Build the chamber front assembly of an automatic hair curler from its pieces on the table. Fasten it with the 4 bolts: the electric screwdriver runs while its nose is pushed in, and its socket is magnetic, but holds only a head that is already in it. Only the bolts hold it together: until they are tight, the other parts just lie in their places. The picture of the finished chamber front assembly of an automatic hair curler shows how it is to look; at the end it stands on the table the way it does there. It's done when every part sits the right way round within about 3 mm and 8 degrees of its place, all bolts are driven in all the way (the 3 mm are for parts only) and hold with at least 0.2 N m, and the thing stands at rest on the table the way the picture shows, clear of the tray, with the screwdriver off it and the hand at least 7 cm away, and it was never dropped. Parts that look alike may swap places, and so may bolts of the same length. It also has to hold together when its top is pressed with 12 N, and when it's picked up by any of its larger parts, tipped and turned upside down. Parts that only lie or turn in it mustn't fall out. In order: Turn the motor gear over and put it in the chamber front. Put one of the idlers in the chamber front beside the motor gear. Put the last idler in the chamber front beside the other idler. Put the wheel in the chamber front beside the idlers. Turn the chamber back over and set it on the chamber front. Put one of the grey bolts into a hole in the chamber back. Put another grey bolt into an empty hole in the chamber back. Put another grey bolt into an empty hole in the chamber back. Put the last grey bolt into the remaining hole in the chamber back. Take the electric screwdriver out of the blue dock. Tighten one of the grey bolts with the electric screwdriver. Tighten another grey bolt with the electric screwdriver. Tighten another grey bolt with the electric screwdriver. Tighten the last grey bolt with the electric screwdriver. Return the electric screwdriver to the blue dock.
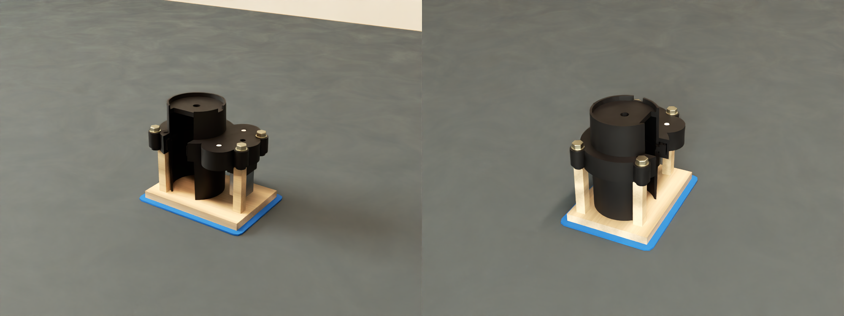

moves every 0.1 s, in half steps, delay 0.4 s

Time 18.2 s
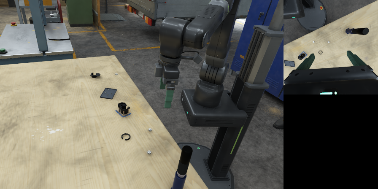C533 R526602406500600500505500400110e584509468

R501498502
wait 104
R501500502
R501506502
R501516502e500516500
R501526502e501530502
R501534502e501542504
R499544503e501548502
R500554504e501558502
R501560504e501566502
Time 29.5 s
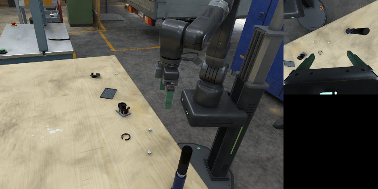C533 R526605406500600500505500400110e584513468

R501564502e501576504
R500568500e504586505
R501568502e506596510
R501564502e508602514
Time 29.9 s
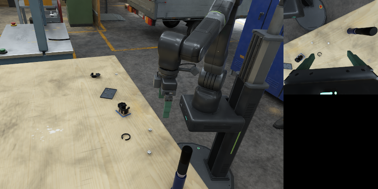C533 R526616406500600501505500400110e584523468

R501560502e511608517
R501554502e513610521
R501544502e513606523
R501534502e514600524
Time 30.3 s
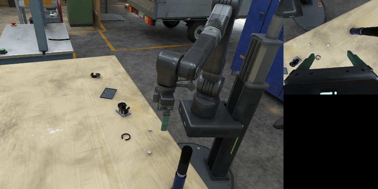C533 R526632406500600500505500400110e583533466

R498524501e513588523
R498512501e513572521
R501504502e511554517
Re507534512
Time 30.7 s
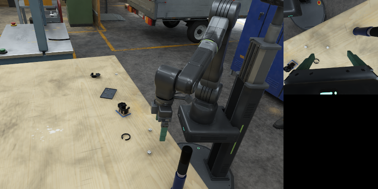C533 R526643406500600500505500400110e583543466

R501498502
hold
hold
hold
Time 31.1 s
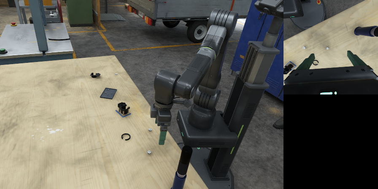C533 R526646406500600500505500400110e584552468

hold
hold
hold
hold
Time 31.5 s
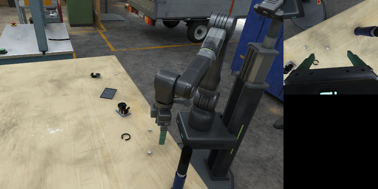C533 R526645406500600500505500400110e584552468

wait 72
R500500504500502500460
R496502523500506500460
R490504545500514500460
R483506565500522500500
R478508580500526500460
R478510591500528500460
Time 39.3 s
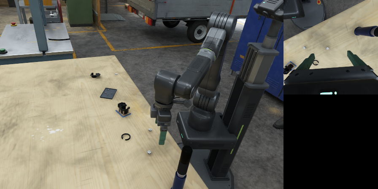C533 R525646407500600501504501400110e585552469

R478510595500530500460
R476510596501532502460
R475510594501532502471
R477512593500530500500
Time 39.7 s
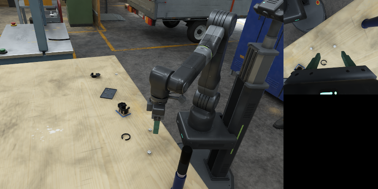C533 R521648422501600500487500401070e586551477

R477512593500530500500
R478514595503532501500
R476514596503532501500
R474514595503530501500
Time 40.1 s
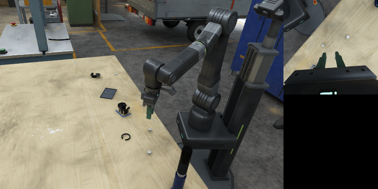C533 R516650443501600500464500407030e589550483

R473514593502530499500
R475512594500532500500
R475512594501532502500
R478512595503530501500
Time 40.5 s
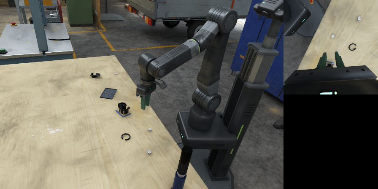C533 R511653464500600499442500418027e588550486

R477510593502530499500
R477510593502532499500
R475512594503532501500
R477512593503530501500
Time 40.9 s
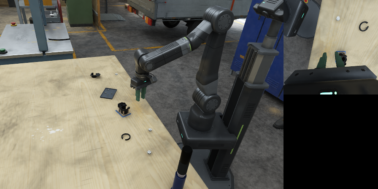C533 R505656484500600499424500434027e584550488

R477512591502530499500
R477512591501532502500
R477514591501532502500
R477512593502530499500
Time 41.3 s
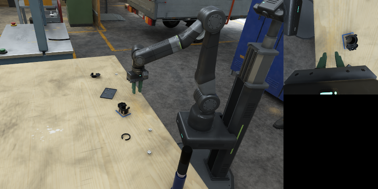C533 R500659505500600499411500455027e576551491

R476512596502530499500
R476514596503530501500
R477514593503532501500
R477510591502532499500
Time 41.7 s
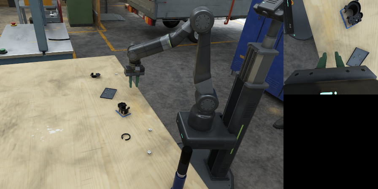C533 R495662526500600499403500477027e566554498

R477510591500530500500
R477512591501530502500
R477514591503532501500
R478512591502530499500
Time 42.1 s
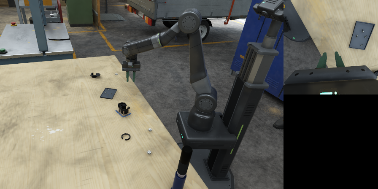C533 R490665547500600499400500501027e556559507

R479512593500530500500
R479514593501532502500
R478514589503530501500
R478510580503528501500
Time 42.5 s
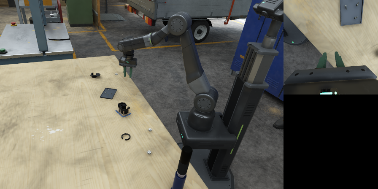C533 R484668567501600499403501525027e547566518

R479508571501526502500
R484506556500520500500
R489504537502514499500
R494500517
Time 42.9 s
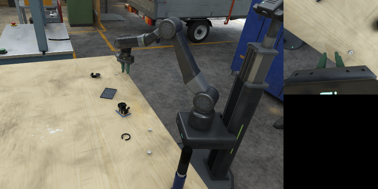C533 R479671588500600500412501547027e539576530

hold
hold
hold
hold
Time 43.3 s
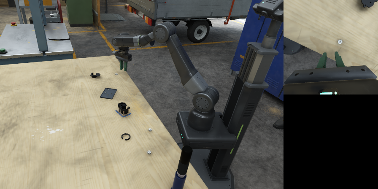C533 R475673599501600500419501559027e535582536

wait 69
R499498498502502499500
R490502497513504490500
R479506496527508481500
R469508493537512470500
R465506495543514463500
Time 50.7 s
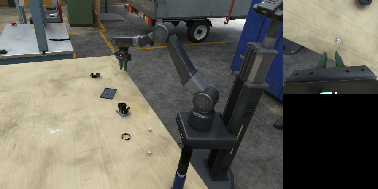C533 R475673599500600500419500559027e535582536

R465508493543512463500
R471508492538510467500
R481512495526508479500
R493516499513504490500
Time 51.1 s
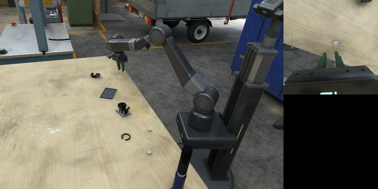C533 R470674599519596521424501564027e524589530

R500510500
hold
hold
hold
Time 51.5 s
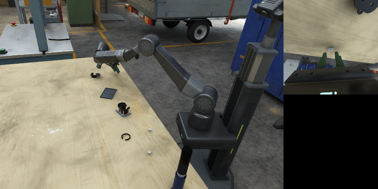C533 R464677597539583540428500570027e514600527

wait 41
R501500497
R500502496
R500504494499500498500
R500504494
R501504497
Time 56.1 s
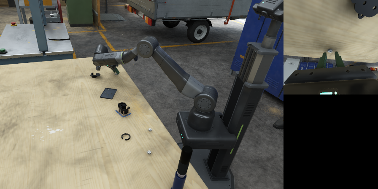C533 R464678598540582541428500570027e514600527

R502502499
R502502499
R501502497
R502502499
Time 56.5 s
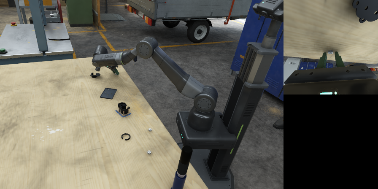C533 R464680597541582541428501570027e513601527

R502502499
R502502499
R501502497
R501504497
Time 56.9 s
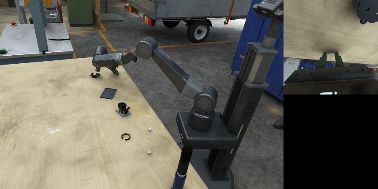C533 R464681597541582541428501570027e513602527

R502498499
hold
hold
R501498497
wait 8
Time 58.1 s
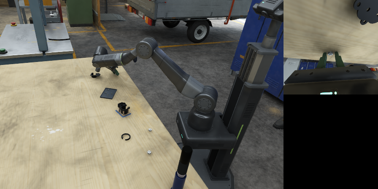C533 R464681597541582541428501570027e513602527

hold
hold
hold
hold
R502498499500500500473
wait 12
R501490497499500503500
R502474499498500505500
R503468501488500513500
R503480501471500529500
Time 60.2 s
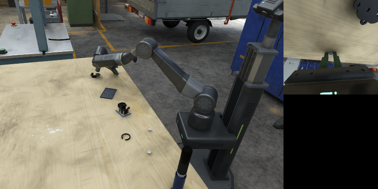C533 R464681597541582541429501570016e513602527

R503492501460500540500
R504498499455500544500
R501498497453500545500
R501498497453500545500
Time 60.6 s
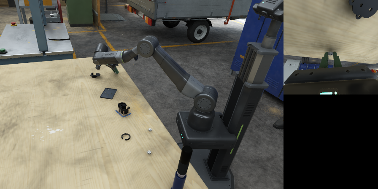C533 R464676597534588534428500570016e518596529

R501500497455500544500
R502500499456500546500
R502498499454500547500
R502498499453500545500
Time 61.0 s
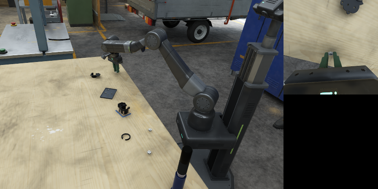C533 R464676597503600502428501570016e529589537

R499500498453500545500
R501502497453500545500
R501504497460500540500
R502508499471500529500
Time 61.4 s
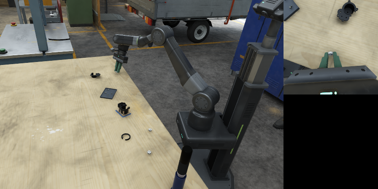C533 R464677597469590469428500570016e537590549

R502508499483500516500
R503506497492500507500
R503500497
hold
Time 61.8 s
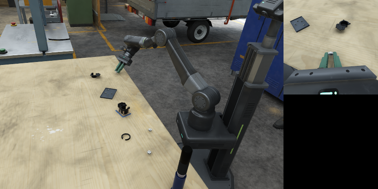C533 R463678597446563445429500570016e541597560

hold
hold
hold
hold
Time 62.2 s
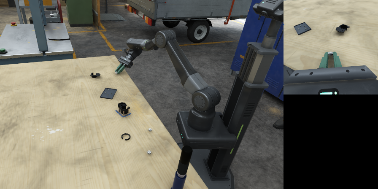C533 R464679597442557441429500570016e542599562

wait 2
R499500498502498499500
R499502498
R501504497
hold
R502500499
R502502499
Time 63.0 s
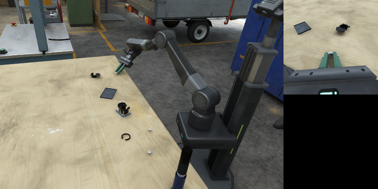C533 R463679597443558441428500569016e541599562

R502502499
R502502499
R502504499
R502498499
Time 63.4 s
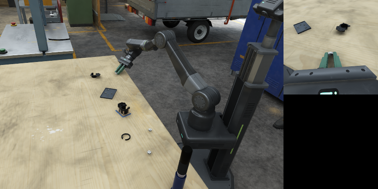C533 R463680597443558441428500569016e541599562

hold
hold
R501498497500500500500
hold
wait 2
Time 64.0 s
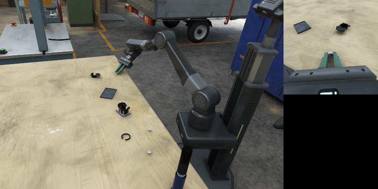C533 R463680597443557441428500569016e541600562

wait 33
R502498499500500500515
R502498499500500500511
hold
hold
hold
hold
hold
hold
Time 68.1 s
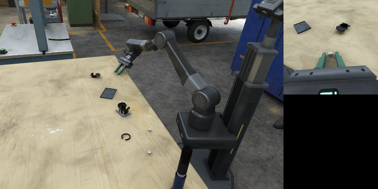C533 R463680597443557441428500569027e541600562

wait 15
R499488498503500497500
R499472496506500493500
R498472494518500482500
R499488496534500467500
R498496494543500461500
R499500496544500459500
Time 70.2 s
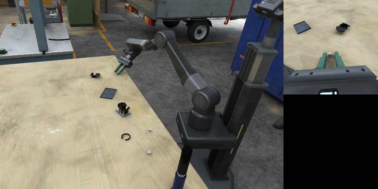C533 R463677597445560442428501569027e541598561

R501502497543500457500
R499502498546500458500
R501500497546500458500
R501498497545500456500
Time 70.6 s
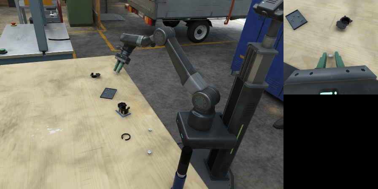C533 R463676596465586463428501569027e536590549

R501500497545500456500
R501502497546500458500
R504504499546500458500
R502502499545500456500
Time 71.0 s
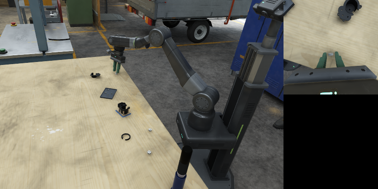C533 R462677596496600494428501570027e528589538

R502502499545500456500
R502502499544500459500
R501504497536500466500
R503508497523500478500
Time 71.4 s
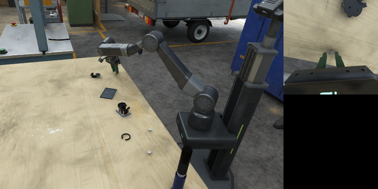C533 R462677596528592527429501570027e518596529

R504506499513500488500
hold
R502500499
hold
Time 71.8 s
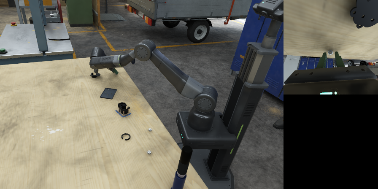C533 R462678596548573549429500570027e510606525

hold
R501498497
hold
hold
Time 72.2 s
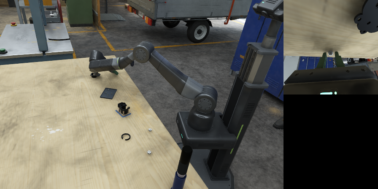C533 R462679596549571550429500570027e509607525

hold
R502500499
R502502499501500497500
R502502499
R501502497
R502502499
R502502499
R502502499
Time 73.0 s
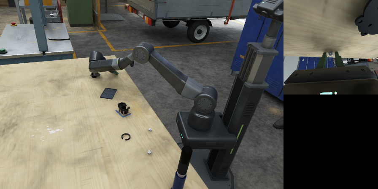C533 R462680596550570550429501570027e509608525

hold
R501502497
R501504497
R502498499
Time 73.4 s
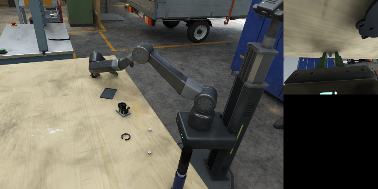C533 R462680596550570551429500570027e508608525

hold
hold
hold
hold
hold
hold
hold
R501498497
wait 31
R502498499500500500473
hold
hold
R503498497
hold
hold
R502498499
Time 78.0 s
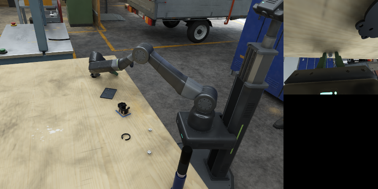C533 R462680596550570551429501570022e508608525

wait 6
R502496499496500506500
R501490497488500513500
R501486497479500522500
R502488499468500532500
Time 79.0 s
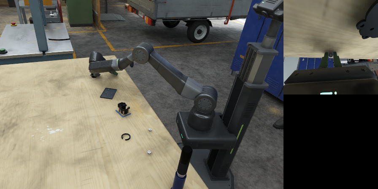C533 R462680596550570550429501570016e508608525

R503494501460500540500
R502494499457500543500
R501494497457500543500
R501496497456500541500
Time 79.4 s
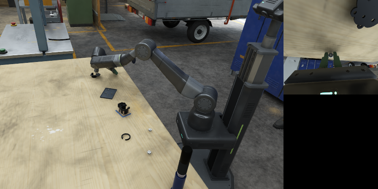C533 R462679596538584538429500570016e514600527

R502496499456500541500
R502496499457500543500
R502496499457500543500
R502496499456500541500
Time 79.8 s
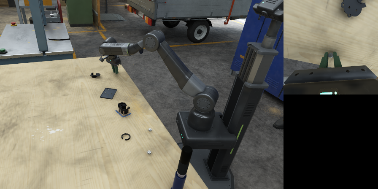C533 R462678596508599507428501570016e525591534

R502496499454500542500
R504498499455500544500
R504500499462500539500
R504506499474498526500
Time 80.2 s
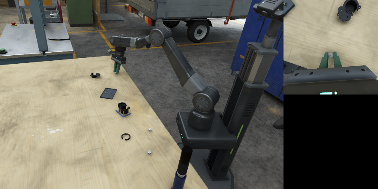C533 R462678596476594475428500570016e533589544

R504508499484498515500
R504506499492500507500
hold
R501498497
